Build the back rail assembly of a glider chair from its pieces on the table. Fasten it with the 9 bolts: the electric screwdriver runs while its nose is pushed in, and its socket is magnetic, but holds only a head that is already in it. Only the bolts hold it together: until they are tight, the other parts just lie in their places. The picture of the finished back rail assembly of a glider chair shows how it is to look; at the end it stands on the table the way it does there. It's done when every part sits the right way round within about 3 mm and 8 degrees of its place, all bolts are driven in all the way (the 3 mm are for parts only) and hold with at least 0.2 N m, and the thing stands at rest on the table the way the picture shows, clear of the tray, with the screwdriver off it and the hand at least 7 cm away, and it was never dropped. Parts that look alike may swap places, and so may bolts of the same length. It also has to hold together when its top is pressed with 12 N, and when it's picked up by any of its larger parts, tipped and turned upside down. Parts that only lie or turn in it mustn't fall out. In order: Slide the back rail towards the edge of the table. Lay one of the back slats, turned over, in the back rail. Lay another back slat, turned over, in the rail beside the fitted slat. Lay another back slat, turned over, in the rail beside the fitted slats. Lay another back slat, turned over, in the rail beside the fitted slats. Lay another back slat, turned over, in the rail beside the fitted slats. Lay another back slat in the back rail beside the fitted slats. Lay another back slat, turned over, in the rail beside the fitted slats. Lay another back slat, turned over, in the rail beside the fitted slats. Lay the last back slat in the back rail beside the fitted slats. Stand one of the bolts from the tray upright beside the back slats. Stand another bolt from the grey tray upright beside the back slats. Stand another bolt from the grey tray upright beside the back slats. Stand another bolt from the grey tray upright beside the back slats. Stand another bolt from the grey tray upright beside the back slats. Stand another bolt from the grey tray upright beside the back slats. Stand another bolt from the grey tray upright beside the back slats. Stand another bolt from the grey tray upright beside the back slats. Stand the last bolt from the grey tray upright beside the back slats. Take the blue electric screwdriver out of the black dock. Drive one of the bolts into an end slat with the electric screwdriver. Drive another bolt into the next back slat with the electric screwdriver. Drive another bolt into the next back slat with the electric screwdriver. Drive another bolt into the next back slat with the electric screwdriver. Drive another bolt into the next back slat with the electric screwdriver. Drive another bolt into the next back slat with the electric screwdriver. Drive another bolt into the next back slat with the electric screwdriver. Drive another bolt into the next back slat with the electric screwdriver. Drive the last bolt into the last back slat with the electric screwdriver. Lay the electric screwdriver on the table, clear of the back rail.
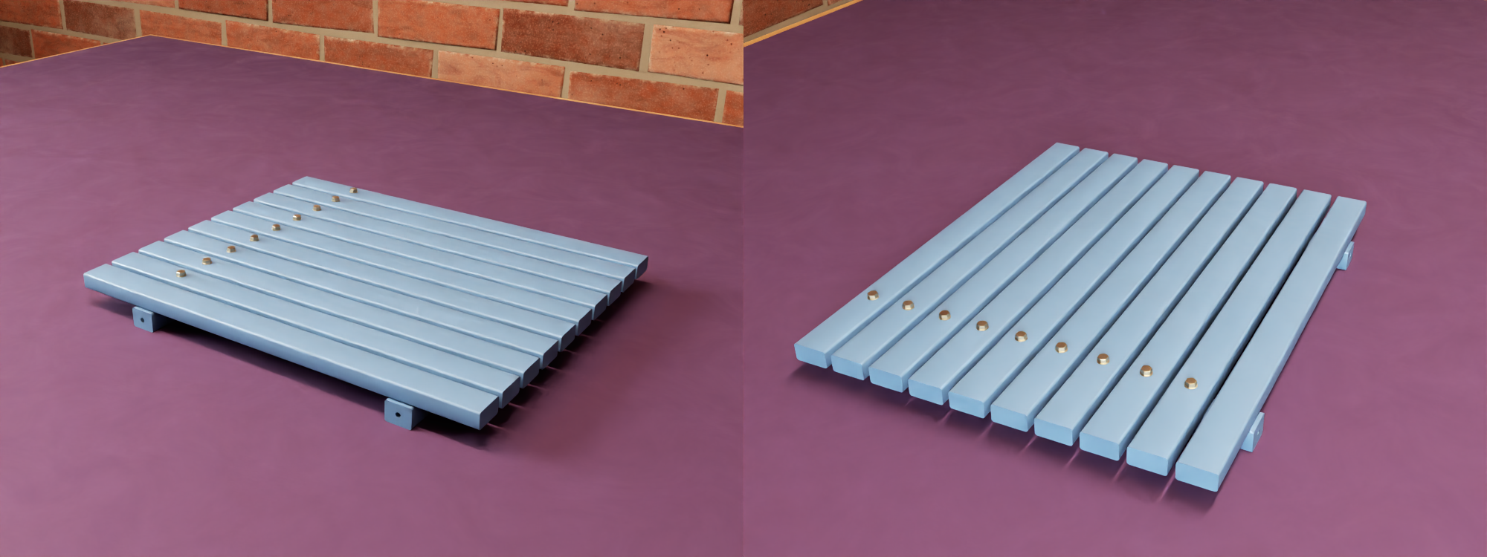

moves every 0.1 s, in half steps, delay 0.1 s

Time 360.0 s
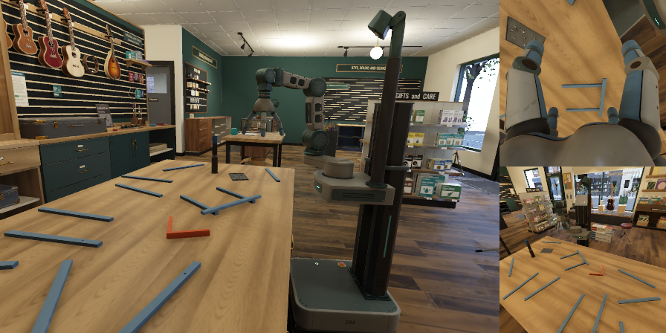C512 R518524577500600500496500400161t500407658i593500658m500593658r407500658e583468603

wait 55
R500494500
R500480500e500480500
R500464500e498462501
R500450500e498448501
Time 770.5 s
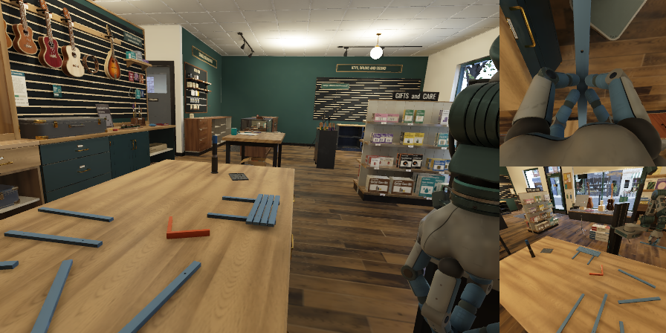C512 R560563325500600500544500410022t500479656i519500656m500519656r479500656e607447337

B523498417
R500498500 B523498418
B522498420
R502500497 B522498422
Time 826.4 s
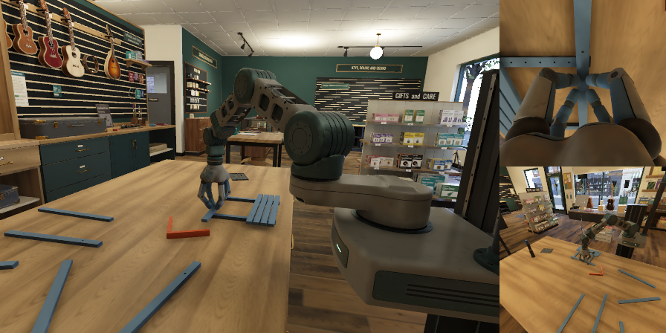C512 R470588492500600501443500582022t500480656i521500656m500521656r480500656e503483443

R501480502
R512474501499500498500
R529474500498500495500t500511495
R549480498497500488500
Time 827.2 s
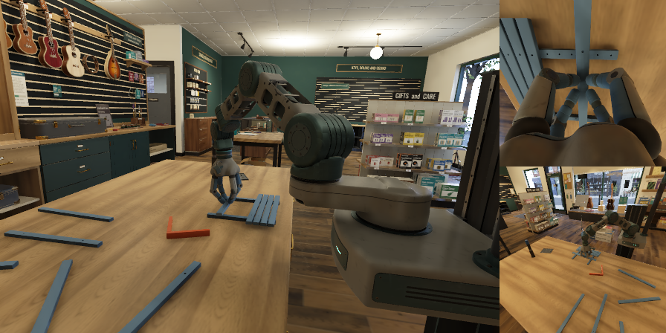C512 R488582492514599497444511582022t500480656i521500656m500521656r480500656e508478442

R536506497498500490500
R518504496
hold
R503498501
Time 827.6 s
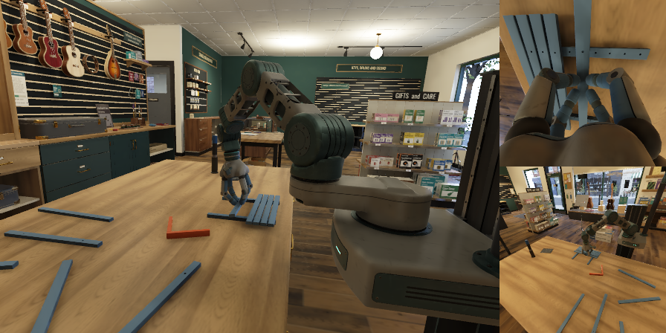C512 R494583491518598495445514582022t500480656i521500656m500521656r480500656e508478442

hold
hold
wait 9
R503500501
R504502500
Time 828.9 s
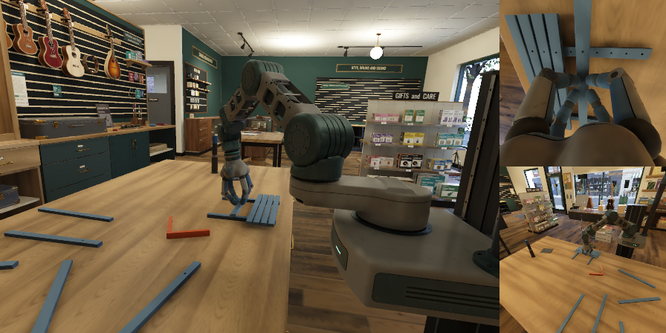C512 R494583491518598496445514582022t500480656i521500656m500521656r480500656e508478443

R512504501
R521506502
R525506502500502500500
R523508503
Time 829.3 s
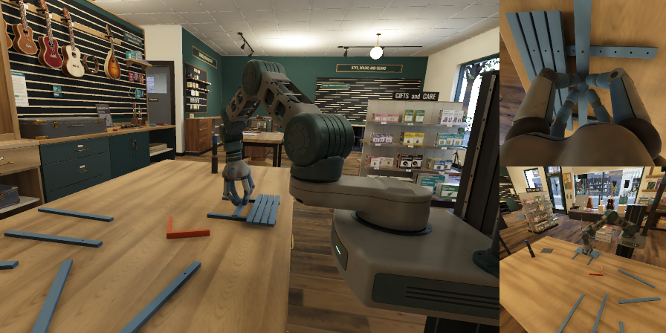C512 R497584492518598495445514582022t500480656i521500656m500521656r480500656e510477443

R516510502
R511512500
R506508499
R504506500
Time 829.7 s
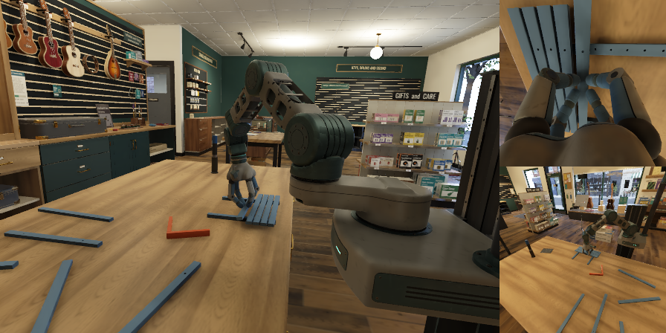C512 R500587492518598495445514583022t500480656i521500656m500521656r480500656e511478444

hold
hold
hold
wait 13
R501504497502500499500
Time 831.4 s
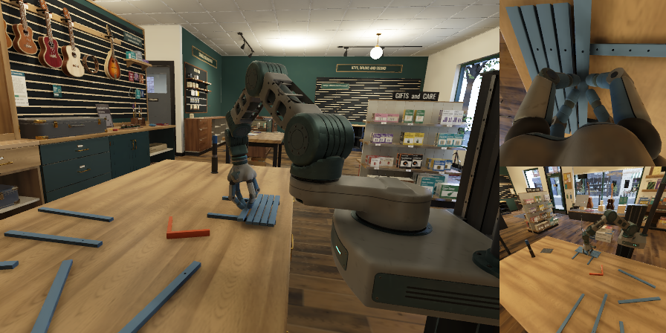C512 R500587492518598495445514583022t500480656i521500656m500521656r480500656e511478444

R501508497
hold
R504502500
hold
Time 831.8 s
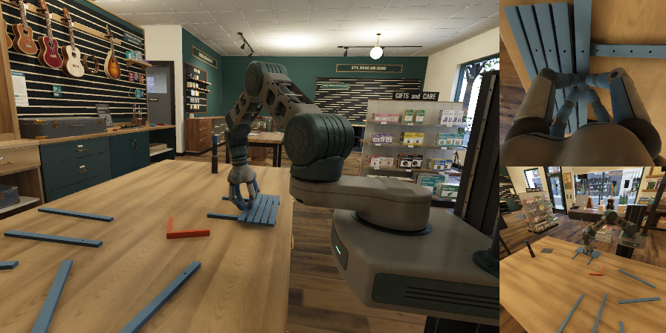C512 R501588492519598496445513583022t500480656i521500656m500521656r480500656e511478444

R502500499
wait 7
R500502500497500499500
hold
hold
